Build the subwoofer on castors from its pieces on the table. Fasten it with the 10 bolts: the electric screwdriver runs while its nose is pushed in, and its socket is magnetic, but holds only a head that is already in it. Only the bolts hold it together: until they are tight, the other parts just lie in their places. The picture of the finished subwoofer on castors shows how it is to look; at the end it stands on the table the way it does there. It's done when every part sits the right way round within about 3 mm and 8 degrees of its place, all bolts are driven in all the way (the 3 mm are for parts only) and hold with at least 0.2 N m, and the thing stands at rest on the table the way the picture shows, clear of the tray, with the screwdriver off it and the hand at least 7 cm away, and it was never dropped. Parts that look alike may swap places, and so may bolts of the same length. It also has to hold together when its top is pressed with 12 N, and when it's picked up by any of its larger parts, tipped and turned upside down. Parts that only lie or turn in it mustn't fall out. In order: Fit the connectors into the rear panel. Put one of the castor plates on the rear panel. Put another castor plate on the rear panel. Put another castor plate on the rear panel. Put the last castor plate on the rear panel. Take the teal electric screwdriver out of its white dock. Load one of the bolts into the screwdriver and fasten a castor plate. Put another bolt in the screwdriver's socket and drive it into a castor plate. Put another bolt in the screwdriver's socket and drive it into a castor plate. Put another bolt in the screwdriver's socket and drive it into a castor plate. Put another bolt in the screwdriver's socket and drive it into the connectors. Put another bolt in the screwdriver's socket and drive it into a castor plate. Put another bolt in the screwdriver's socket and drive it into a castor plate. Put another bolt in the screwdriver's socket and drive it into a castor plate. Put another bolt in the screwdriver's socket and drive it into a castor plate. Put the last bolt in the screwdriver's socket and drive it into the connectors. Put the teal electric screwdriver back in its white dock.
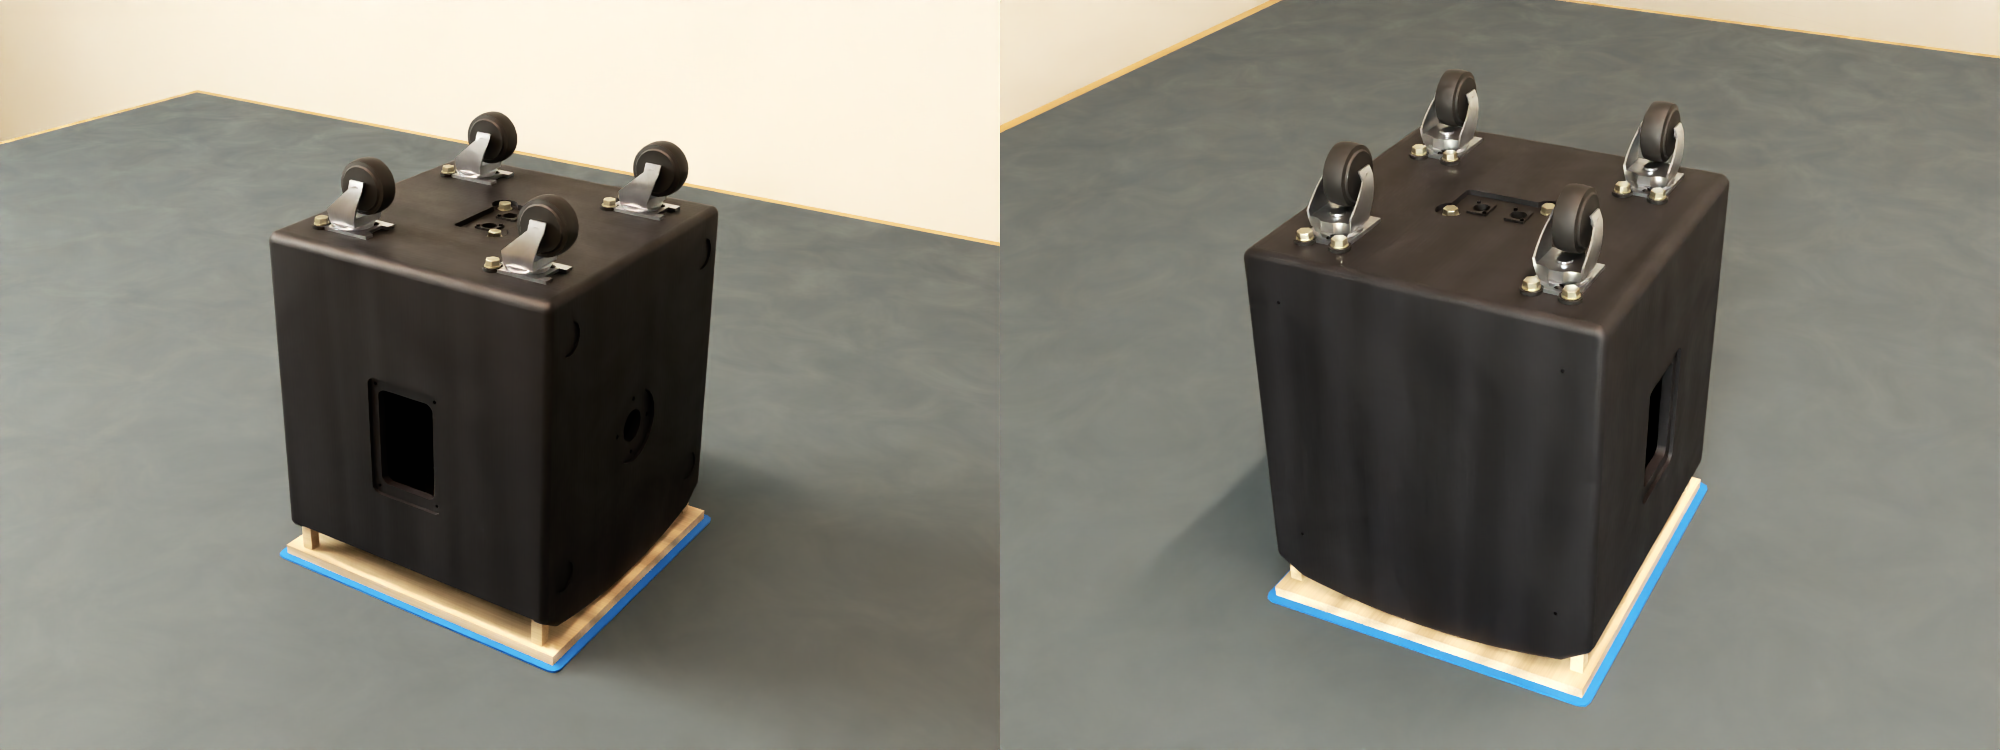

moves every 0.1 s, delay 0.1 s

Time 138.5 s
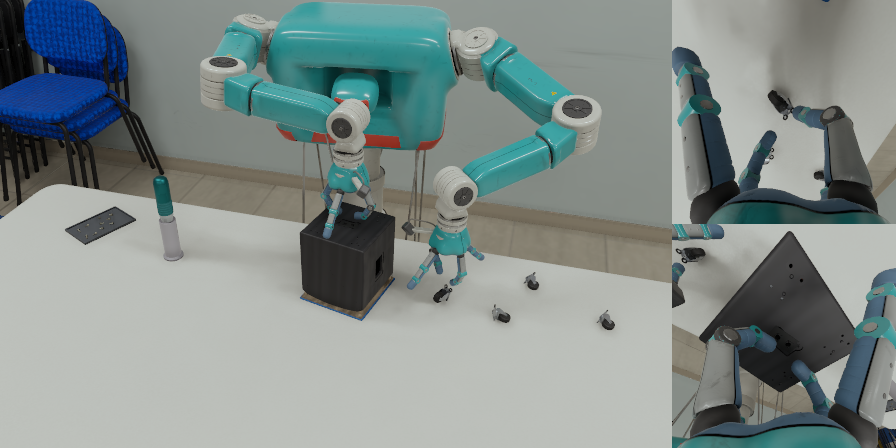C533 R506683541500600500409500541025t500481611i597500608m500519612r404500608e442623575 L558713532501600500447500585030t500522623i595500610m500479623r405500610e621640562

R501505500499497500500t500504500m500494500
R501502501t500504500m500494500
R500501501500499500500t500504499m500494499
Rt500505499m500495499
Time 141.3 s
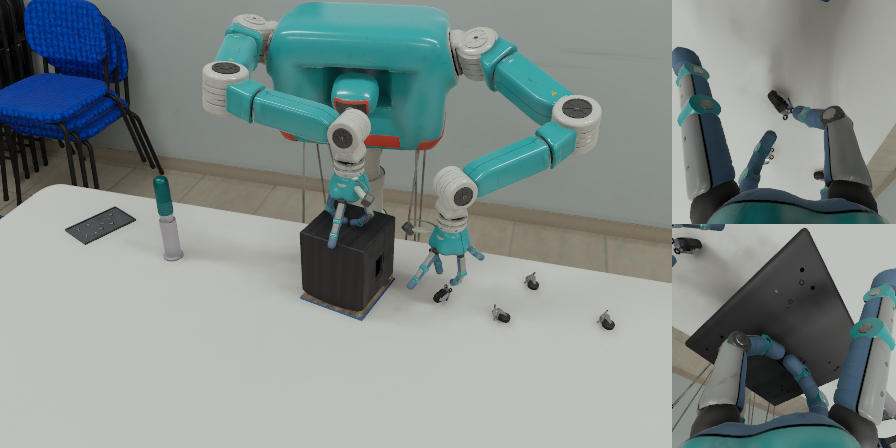C533 R506687541500600500407500537003t500491611i597500608m500508611r404500609e443624575 L558713532501600500447500585030t500522623i595500610m500479623r405500610e621640562

R500499502500505500500
R499499503500505500500
R499499503500506500500
R499500503500506500500
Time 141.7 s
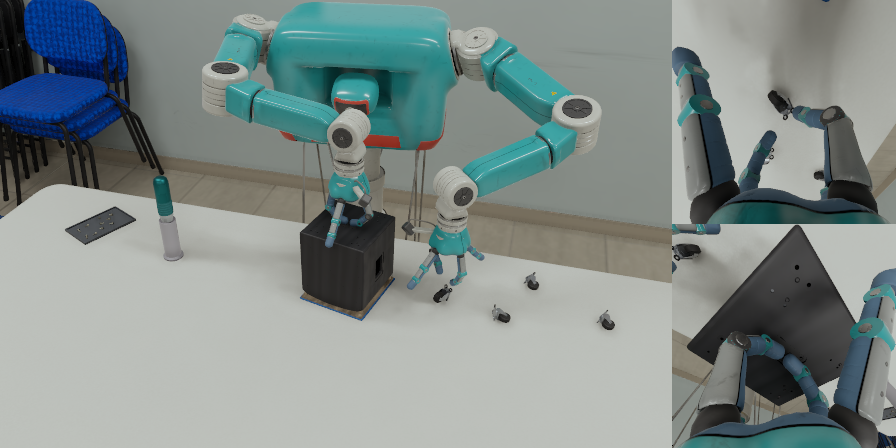C533 R506687541500600499411500545004t500491611i597500608m500508611r404500609e442624575 L558713532501600500447500585030t500522623i595500610m500479623r405500610e621640562

R500500503500504500500
R500499503
L500499501
R500500502
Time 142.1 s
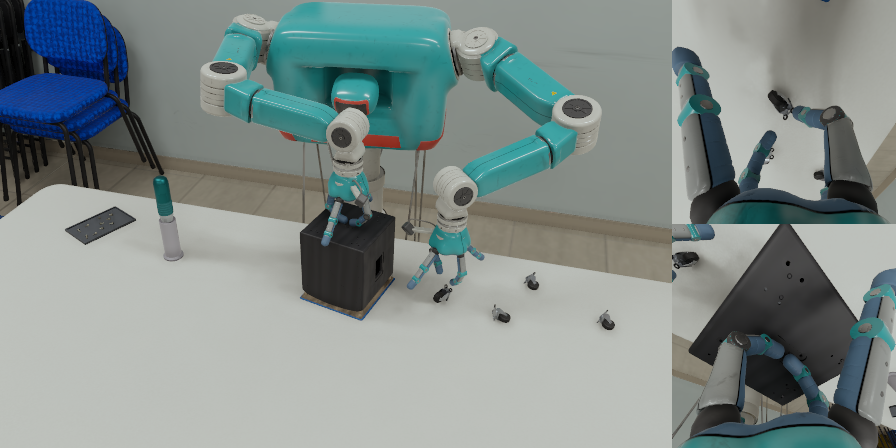C533 R506687542500600499412500548004t500491611i597500608m500509611r404500609e442624575 L558713532501600500447500585030t500522623i595500610m500479623r405500610e621640562

hold
R501499501
hold
R501500501t500500501
R501499501500501500500
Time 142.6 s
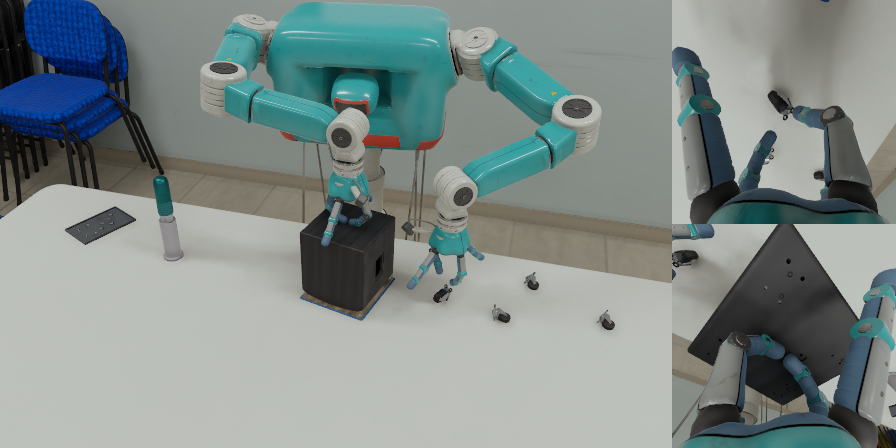C533 R506687542500600499412500548004t500492611i597500608m500509611r404500609e442624575 L558713532501600500447500585030t500522623i595500610m500479623r405500610e621640562

R500499501
hold
hold
Rt500498501
hold
hold
Rt500498502
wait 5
Rt500498502
hold
hold
